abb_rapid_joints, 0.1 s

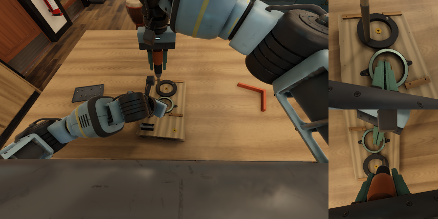R joints 125 0 -82 60 -86 101 -123, 561 27 186, -8 1 -100, -8 100 1, 37. L joints 78 26 -67 124 24 -84 -130, 484 17 51, 58 -32 -75, -49 -87 0, 2. Torso joints 348. Base. Camera 197 -1 473, 52 1 -86, 1 -100 0
T_ROB_R: MoveAbsJ [125.0,0.0,-82.2,60.2,-86.0,100.8,-123.4], vmax, fine, tool0;
T_ROB_R: g_MoveTo 36.6;
T_ROB_L: MoveAbsJ [78.1,26.3,-67.4,123.9,24.5,-83.7,-129.9], vmax, fine, tool0;
T_ROB_L: g_MoveTo 1.8;
Set_torso [347.8];
Set_base [0.0,0.0,0.0];

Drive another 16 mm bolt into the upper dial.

T_ROB_R: MoveAbsJ [125.9,-4.0,-83.9,54.0,-86.8,102.6,-116.7], vmax, fine, tool0;
T_ROB_R: g_MoveTo 0.3;
T_ROB_L: MoveAbsJ [77.7,26.3,-67.8,122.4,25.5,-83.2,-130.5], vmax, fine, tool0;
T_ROB_L: g_MoveTo 0.0;
Set_base [0.1,0.2,0.0];
